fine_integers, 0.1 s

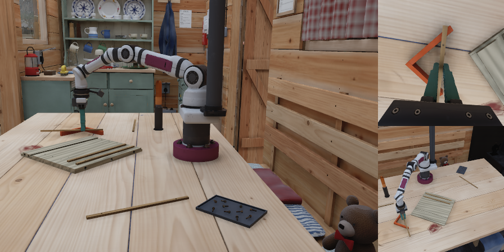R 460 -321 793, 0 0 -100, -7 100 0, 10. Camera 188 1221 1149, -13 -97 -22, -99 12 2
45983,-32133,79263,-1087,31382,64,1006

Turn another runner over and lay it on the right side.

45996,-32134,79295,-1086,31376,57,0
